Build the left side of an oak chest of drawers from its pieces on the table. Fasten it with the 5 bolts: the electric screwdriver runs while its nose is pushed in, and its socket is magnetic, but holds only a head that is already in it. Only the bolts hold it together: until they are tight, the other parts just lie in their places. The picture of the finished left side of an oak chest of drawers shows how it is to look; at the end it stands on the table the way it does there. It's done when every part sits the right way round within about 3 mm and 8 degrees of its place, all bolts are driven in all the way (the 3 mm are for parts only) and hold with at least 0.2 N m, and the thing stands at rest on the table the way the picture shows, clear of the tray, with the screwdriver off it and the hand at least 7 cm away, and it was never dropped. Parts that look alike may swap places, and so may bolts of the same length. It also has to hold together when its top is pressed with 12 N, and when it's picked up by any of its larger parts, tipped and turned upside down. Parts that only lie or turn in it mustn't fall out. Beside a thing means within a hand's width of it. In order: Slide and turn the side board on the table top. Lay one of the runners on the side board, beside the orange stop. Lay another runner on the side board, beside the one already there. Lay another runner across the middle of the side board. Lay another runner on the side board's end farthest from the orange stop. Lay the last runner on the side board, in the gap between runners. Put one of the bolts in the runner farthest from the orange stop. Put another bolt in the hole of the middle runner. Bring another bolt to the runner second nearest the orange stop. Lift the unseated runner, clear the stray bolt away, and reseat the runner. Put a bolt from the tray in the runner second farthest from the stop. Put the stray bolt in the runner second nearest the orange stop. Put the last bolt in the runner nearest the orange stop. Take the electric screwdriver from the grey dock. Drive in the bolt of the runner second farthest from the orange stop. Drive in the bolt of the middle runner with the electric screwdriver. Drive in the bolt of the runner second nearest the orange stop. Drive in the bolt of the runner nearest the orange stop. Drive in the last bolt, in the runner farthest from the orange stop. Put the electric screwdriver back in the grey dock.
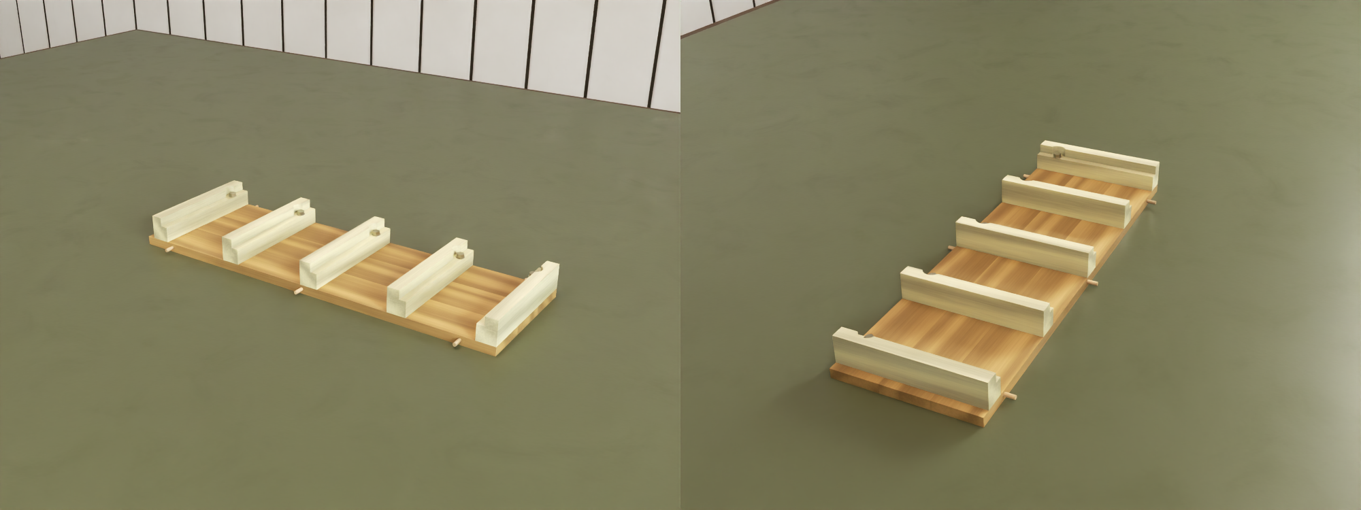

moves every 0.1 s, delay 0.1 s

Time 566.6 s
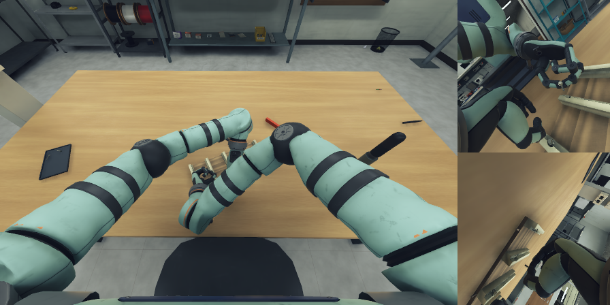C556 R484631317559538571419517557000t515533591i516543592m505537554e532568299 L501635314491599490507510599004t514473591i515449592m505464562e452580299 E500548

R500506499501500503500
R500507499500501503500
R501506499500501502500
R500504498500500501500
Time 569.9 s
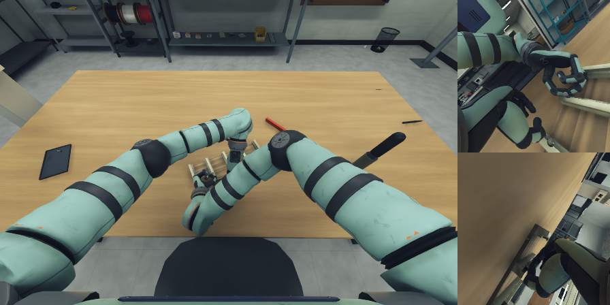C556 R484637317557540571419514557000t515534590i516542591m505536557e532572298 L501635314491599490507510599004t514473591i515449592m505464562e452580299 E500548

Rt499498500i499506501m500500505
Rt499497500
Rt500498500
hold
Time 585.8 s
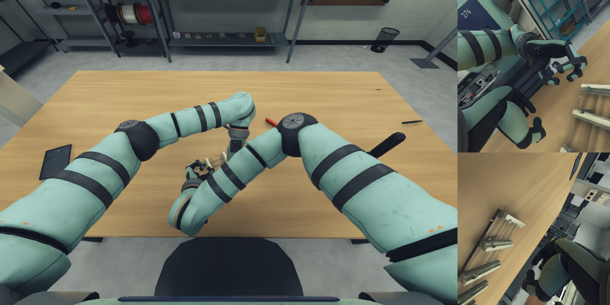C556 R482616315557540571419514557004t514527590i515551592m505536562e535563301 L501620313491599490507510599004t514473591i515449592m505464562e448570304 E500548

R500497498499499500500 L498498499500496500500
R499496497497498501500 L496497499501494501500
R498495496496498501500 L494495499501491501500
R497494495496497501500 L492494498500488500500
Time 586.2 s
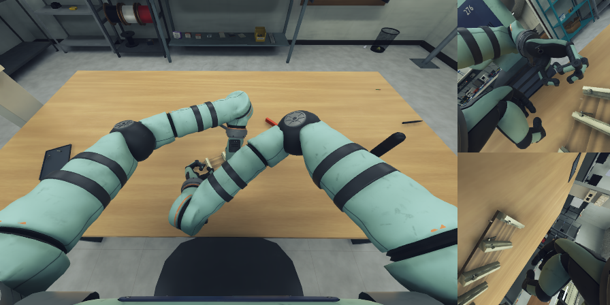C556 R481615314555544571418515555004t514527590i515551592m505536562e535561302 L499619313491599490497509600004t514473591i515449592m505464562e443570305 E500548

R497494494495496501500 L491493498501485500500e478499500
R497493494494496501500 L490493498501483501500
R496492494494496501500 L489492498501482501500
R496492494494496501500 L488492499501482500500
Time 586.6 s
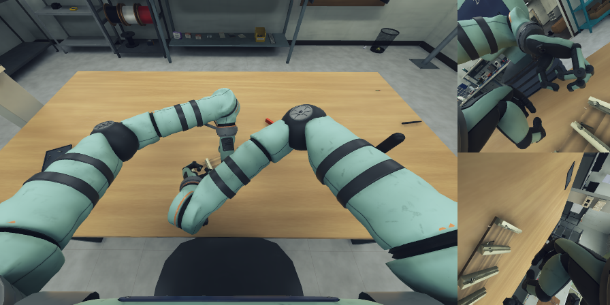C556 R480614312550550570414518548004t514527590i515551592m505536562e537558303 L495617313493599490472507596004t514473591i515449592m505464562e432571304 E500548

R497492495494496501500 L488492499500482500500
R497493494493495502500 L488491498500482501500
R497493494493495502500 L489491498501482501500
R497492494494496501500 L490492498501481501500
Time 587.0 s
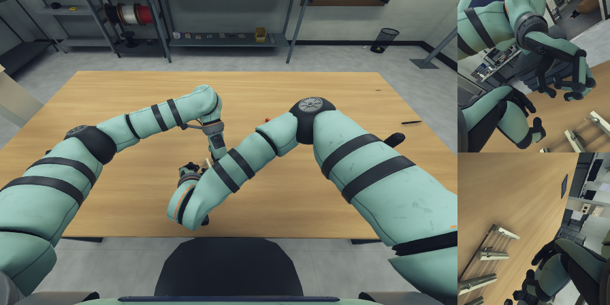C556 R478611310544558568411520541004t514527590i515551592m505536562e540556304 L490614313495599490449506586004t514473591i515449592m505464562e423571303 E500548

R497492494494496501500 L489492498501481501500
R497493494493495501500 L489491498500482500500
R496493494493495502500 L490491498500482500500
R497493494494496502500 L490492498501482501500
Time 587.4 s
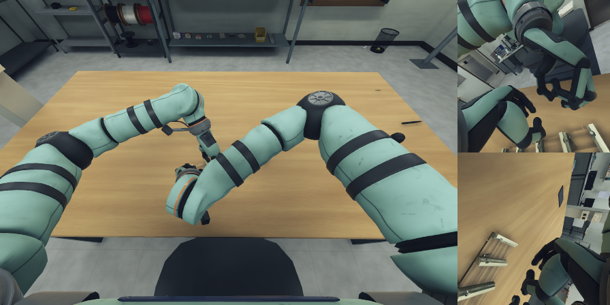C556 R476609308539565565408522532004t514527590i515551592m505536562e542553305 L485610313497599490427505568004t514473591i515449592m505464562e411571299 E500548

R497492494494496501500 L489492498501482501500
R497492495494495501500 L489492498501482501500
R497492495493495501500 L489491498501482500500
R497493494493496501500 L490492499501482500500
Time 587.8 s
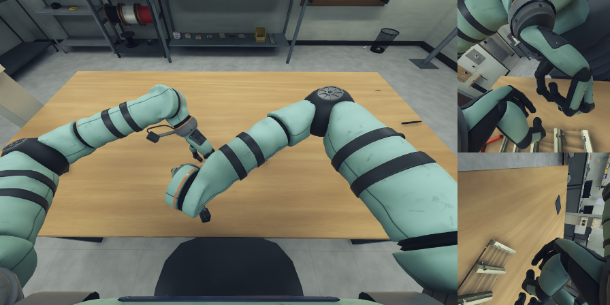C556 R474606306533572561406523523004t514527590i515551592m505536562e545552306 L480607313498600492411502545004t514473591i515449592m505464562e400570294 E500548

R497493494494496502500 L490492499501481501500
R497493494494495502500 L489492498501481501500
R497493494494495501500 L489492498501482501500
R497493495493496501500 L490491498501482501500
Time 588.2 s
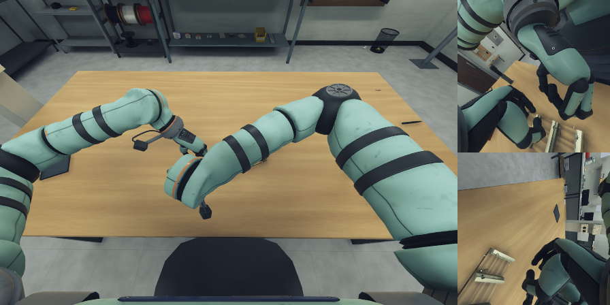C556 R472604303527579556404523514004t514527590i515551592m505536562e548551306 L475604313500600493401501517004t514473591i515449592m505464562e391567287 E500548

R497493495493496501500 L490491498501482500500
R498493494494495502500 L490492498501482500500
R498493495494495502500 L489492498501482501500
R498493496493496501500 L489492498501482501500
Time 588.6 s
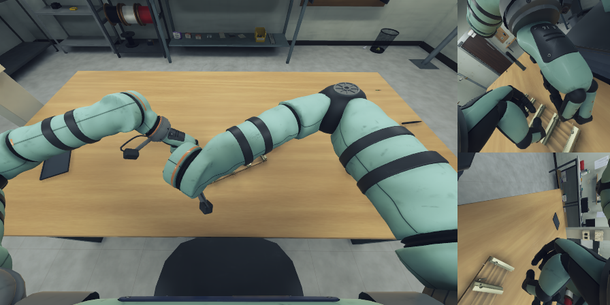C556 R470602301521585549403522505004t514527590i515551592m505536562e550550306 L470601313501600495401500489004t514473591i515449592m505464562e383563281 E500548

R499495499493495501500 L488491499501482501500
R502498504492494502500 L486489500501483501500e488491486
R506502510491494502500 L484488501501484501500
R509505516490493502500 L482488503501484501500
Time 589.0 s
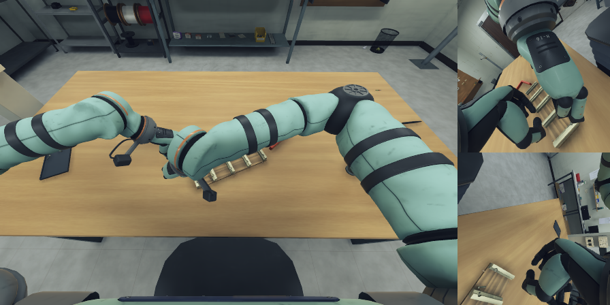C556 R470601302516590540402520494004t514527590i515551592m505536562e555552307 L464597313501600497407500462004t514473591i515449592m505464562e377558275 E500548

R512509522489492502500 L480486505501484501500
R516512528489492502500 L477484505500485500500
R518515533488492503500 L475484506500486500500
R519516534488492503500 L475484506501486501500
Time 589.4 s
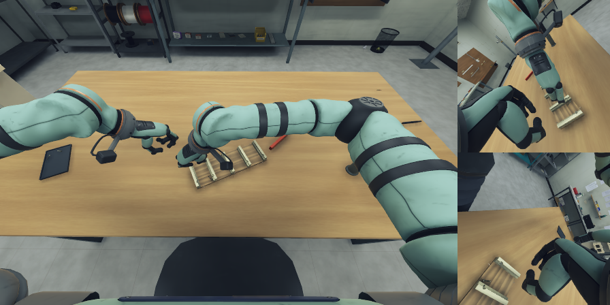C556 R475606312509596525403514480004t514527590i515551592m505536562e565558305 L453591315502600498419500441004t514473591i515449592m505464562e371550267 E500548

R519515532489491503500 L475484506501486501500
R517514530489492503500 L477484505501487501500
R515513527491493502500 L480486505501489501500
R512511522493494501500 L484489504501491501500
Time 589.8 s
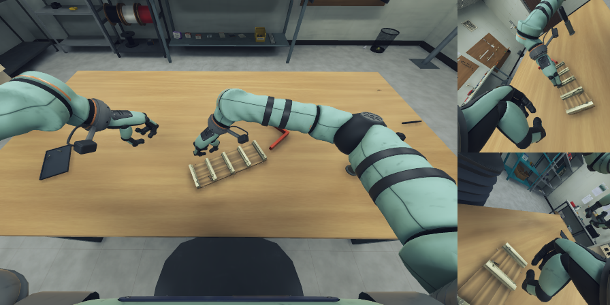C556 R483613326502600508406504466004t514527590i515551592m505536562e569565303 L442585319501600499433500426004t514473591i515449592m505464562e368540258 E500548

R509508517495495501500 L488492503500493501500
R507505510497497501500 L492494501500495500500
R505502505498499500500 L496495499
L499497498
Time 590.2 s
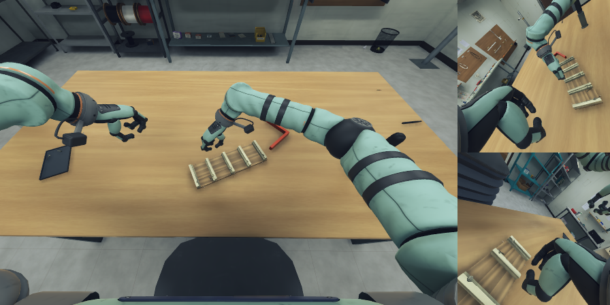C556 R486617333500600499408500460004t514527590i515551592m505536562e566569302 L437582320501600500440500420004t514473591i515449592m505464562e367535253 E500548

hold
hold
R501499499
hold
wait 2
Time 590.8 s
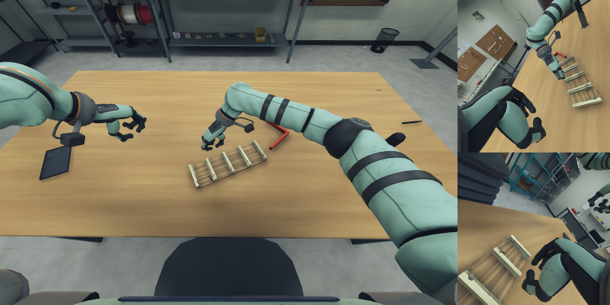C556 R486617333500600500408500460004t514527590i515551592m505536562e566569303 L437582320501600500440500420004t514473591i515449592m505464562e367535253 E500548

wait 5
Rt500498503i499503504m500500503
Rt500489511i499514512m499503517
Rt500478514i500528513m498516533
Rt500470511i503532507m498542538
Rt499472503i504521501m499550526
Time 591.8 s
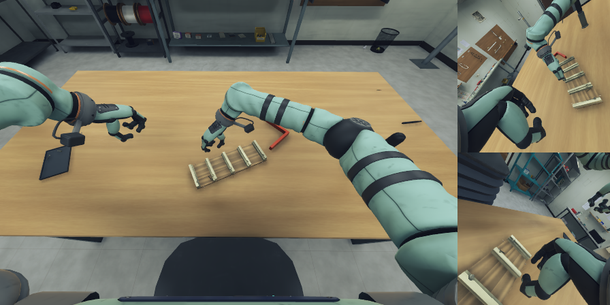C556 R486617333500600500408500460022t515518600i514566604m504539580e566569303 L437582320501600500440500420004t514473591i515449592m505464562e367535253 E500548

Rt498482499i503511499m500534510
Ri501504499m500519500
hold
Ri500501500
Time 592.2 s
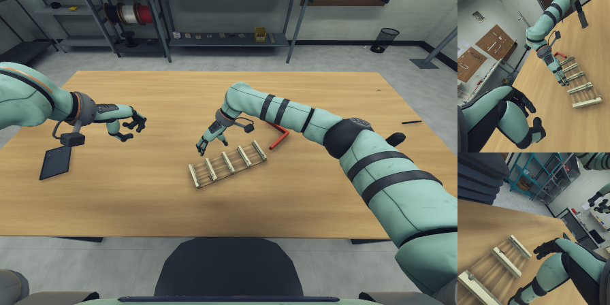C556 R486617333500600500408500460081t513490604i518588604m503585606e566569303 L437582320501600500440500420004t514473591i515449592m505464562e367535253 E500548

Rm500502500
hold
R501501499
R501504499t500506501i500498501m500497500
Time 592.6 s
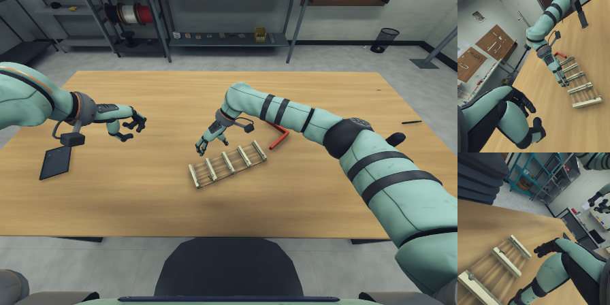C556 R486617333500600500408500460081t512490603i518589604m503590605e566569303 L437582320501600500440500420004t514473591i515449592m505464562e367535253 E500548

R501507499t500512501i500493501m500491500
R501509499t500515501i500488501m500488500
R501509499t500513500i500488500m500488500
R501508499t500512500i500489500m500488500
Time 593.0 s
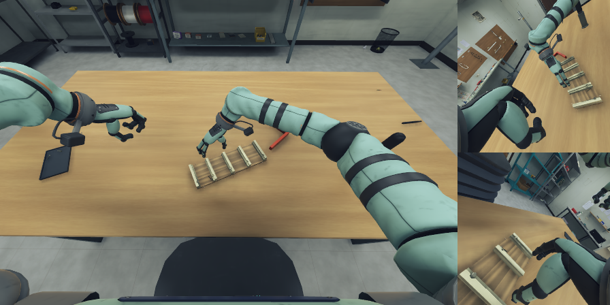C556 R487621333500600500408500460065t513502605i517579606m503580605e565571302 L437582320501600500440500420004t514473591i515449592m505464562e367535253 E500548

R501504499t500507500i500489500m500488500
Rt500508500i500489500m500489500
Rt500506500i500499500m500501500
Rt501511499i500498500m500501500
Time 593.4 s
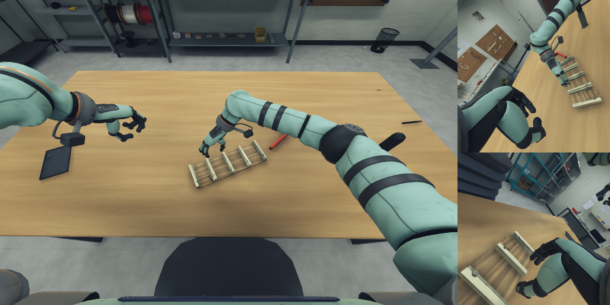C556 R487623333500600500408500460041t513512605i517566605m503566605e565572302 L437582320501600500440500420004t514473591i515449592m505464562e367535253 E500548

Rt501513498i500496499m500499499
hold
Ri500494500m500495500
Rt499491502i500500501
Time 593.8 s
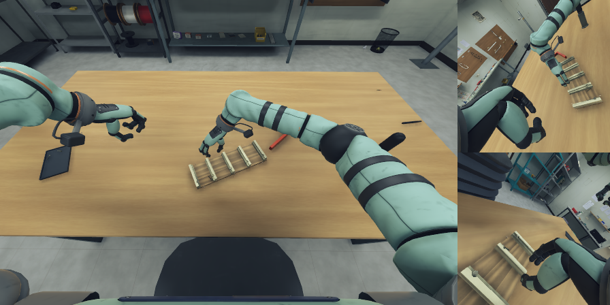C556 R487623333500600500408500460027t514525603i517563605m503566604e565572302 L437582320501600500440500420004t514473591i515449592m505464562e367535253 E500548

Rt499490502
hold
Rt500496500
hold
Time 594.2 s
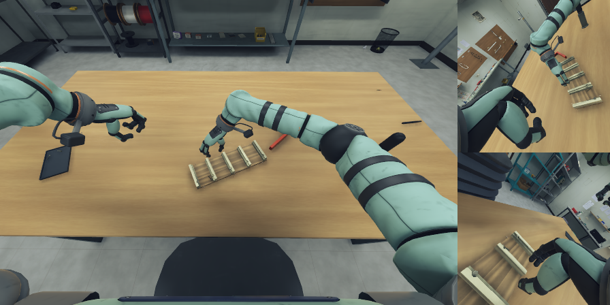C556 R487623333500600500408500460035t512516605i517563606m503564605e565572302 L437582320501600500440500420004t514473591i515449592m505464562e367535253 E500548

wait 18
R500499498
R499501496
R497505493
R495510489
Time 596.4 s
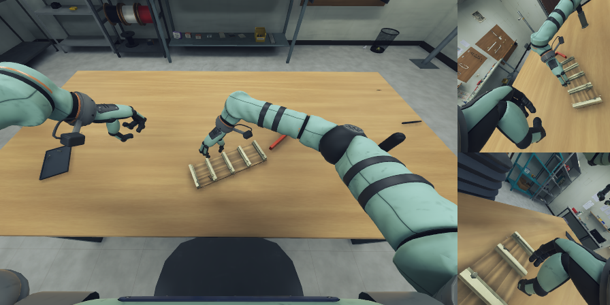C556 R486624332500600500408500460036t513515604i517563606m503564605e564573301 L437582320501600500440500420004t514473591i515449592m505464562e367535253 E500548

R493514486
R492516484
R493517485
R495516490
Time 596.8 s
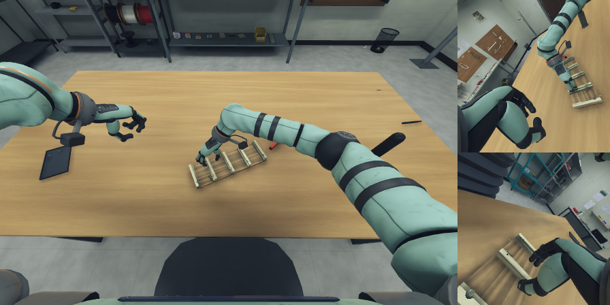C556 R482631326500600500408500460036t513515604i517563606m503564605e563577300 L437582320501600500440500420004t514473591i515449592m505464562e367535253 E500548

R497514494
R499511496
R501508498
R502505500
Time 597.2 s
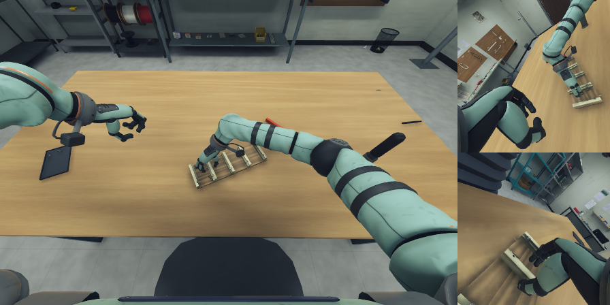C556 R481638324500600499408500460036t513515604i517563606m503564605e561581298 L437582320501600500440500420004t514473591i515449592m505464562e367535253 E500548

R502502500
hold
hold
Rt500505500i500494500m500495500
hold
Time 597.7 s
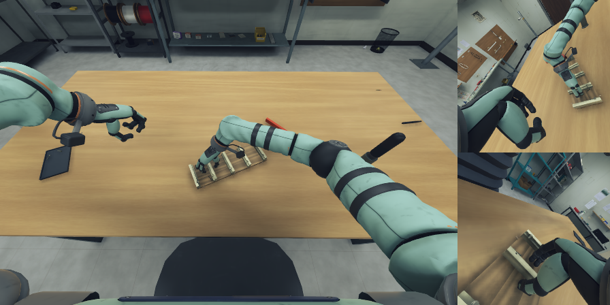C556 R481639325500600500408500460035t513515604i517563606m503564605e561582298 L437582320501600500440500420004t514473591i515449592m505464562e367535253 E500548

Rt500505500i500493500
Rt500505500i500493500m500495500
Rt500504500i500493499
Rt500504500i500493499m500495500
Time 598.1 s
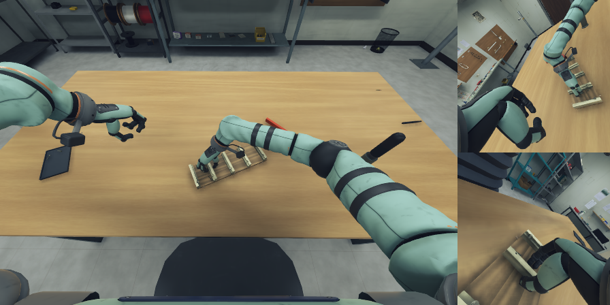C556 R481639325500600500408500460022t513521605i517554606m503557605e561582298 L437582320501600500440500420004t514473591i515449592m505464562e367535253 E500548

Rt500504500i500494500m500495500
Rt500504500m500495500
Rt500505500i500501500m500495500
Rt500499500m500495500
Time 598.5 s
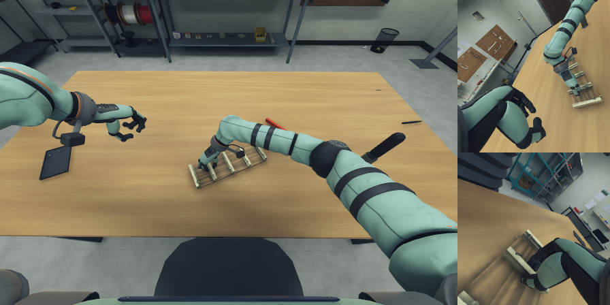C556 R481639325500600500408500460012t513525605i517549606m503551605e561582298 L437582320501600500440500420004t514473591i515449592m505464562e367535253 E500548

Rm500495500
Rt500498500m500495500
Rt500502500m500499500
Rt500506499i500497499m500499499
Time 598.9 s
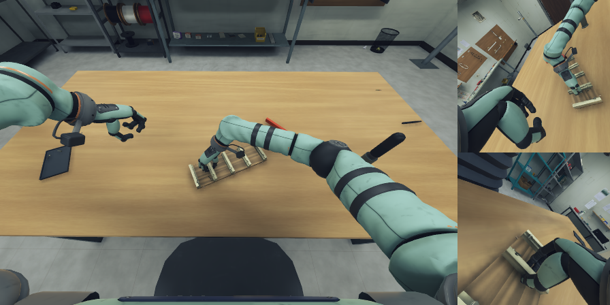C556 R481639325500600500408500460012t513525605i517551605m503547606e561582298 L437582320501600500440500420004t514473591i515449592m505464562e367535253 E500548

Rt501510497i500494498m500498498
Rt501512497i500493498m500496498
hold
Rm501495498 L501498499
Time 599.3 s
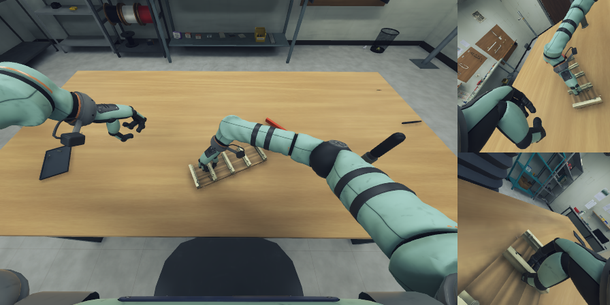C556 R481639325500600500408500460009t513527604i518549605m503548605e561582298 L437582320501600500440500420004t514473591i515449592m505464562e367535253 E500548

Ri500493498
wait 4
Rm500496498
hold
hold
hold
R501497499
R501495499
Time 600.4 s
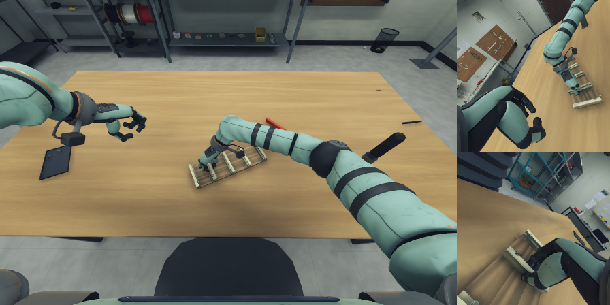C556 R481639325500600500408500460008t513527605i518549605m504548605e561582298 L437582320501600500440500420004t514473591i515449592m505464562e367535254 E500548

R501492499
R501487499
R501482500
R502477500
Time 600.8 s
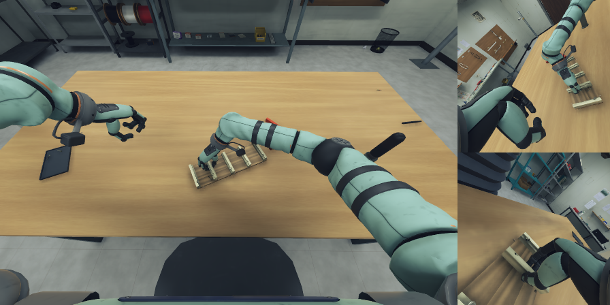C556 R481635325500600500408500460008t513527605i518549605m504548605e562580298 L437582320501600500440500420004t514473591i515449592m505464562e367535254 E500548

R502474499500499500500
R501475499e503484507
R501479498
R501484499
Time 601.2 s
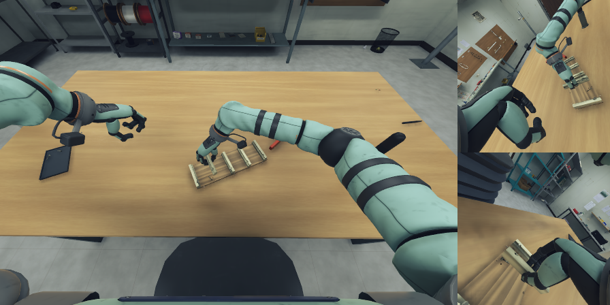C556 R481625325500600500409500460008t513527605i518549605m504548605e564574301 L437582320501600500440500420004t514473591i515449592m505464562e367535253 E500548

R501490499
R501495499
Rt501511497
hold
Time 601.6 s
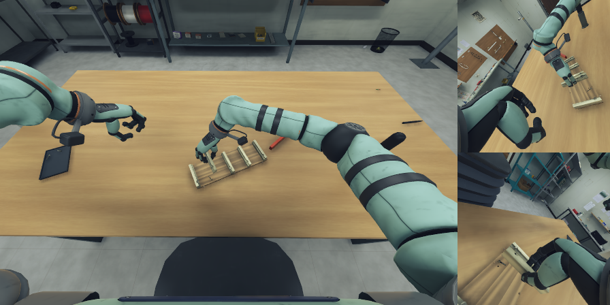C556 R481622325500600500409500459008t513527605i518549605m504548605e565572302 L437582320501600500440500420004t514473591i515449592m505464562e367535253 E500548

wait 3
Rm500497499
hold
Rt502511496i499493497
Rm500496498
hold
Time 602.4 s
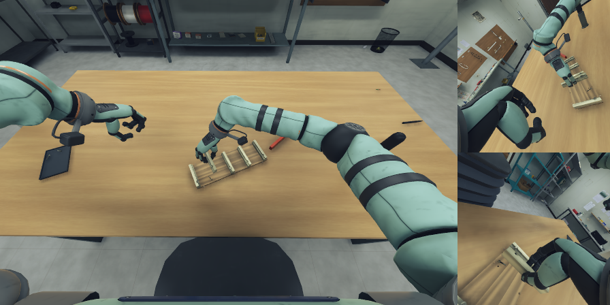C556 R481622325500600500409500459008t513527605i518549605m504548606e565572302 L437582320501600500440500420004t514473591i515449592m505464562e367535253 E500548

Rt501510497
hold
Rm500497499
hold
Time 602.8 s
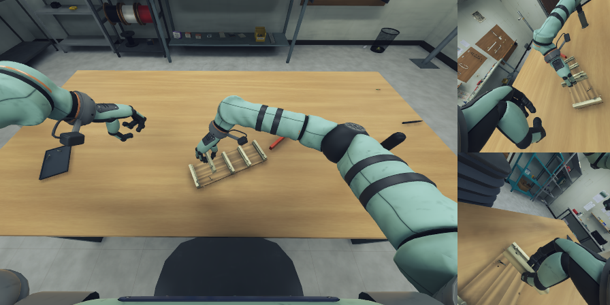C556 R481622325500600500409500459008t514527604i518549605m504547605e565572302 L437582320501600500440500420004t514473591i515449592m505464562e367535253 E500548

hold
hold
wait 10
Rt500510497
hold
